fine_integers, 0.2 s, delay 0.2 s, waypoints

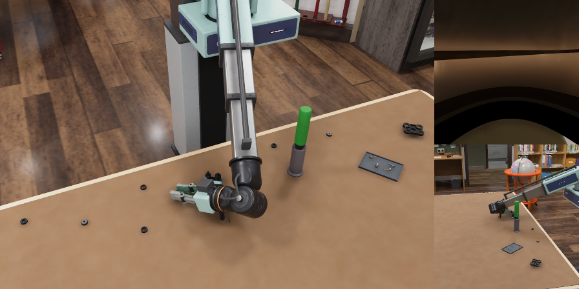R 505 -352 20, -76 -53 -37, 57 -82 0, 17. Base. Camera 1267 -573 879, -69 30 -66, 40 92 0
50510,-35211,2043,22503,7005,-15202,1664,0,0,0

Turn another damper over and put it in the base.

50505,-35204,2222,22975,7164,-14661,1085,-4,-15,1
